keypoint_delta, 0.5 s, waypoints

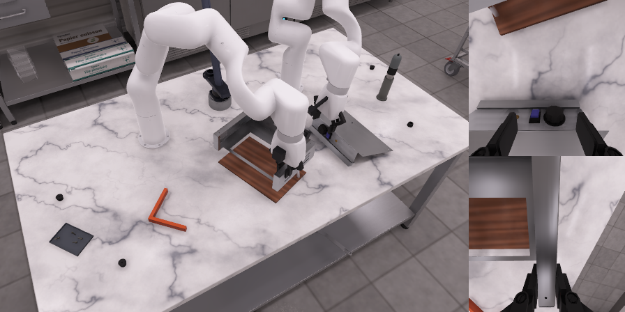R 160 886 733, 1 100 -1, 74 -1 -67, 22. L 339 942 1004, -12 99 -6, -51 -1 86, 80. Camera 1049, 0 75 66, 100 0 0

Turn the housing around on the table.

R389499492526500493472501511 L500500500
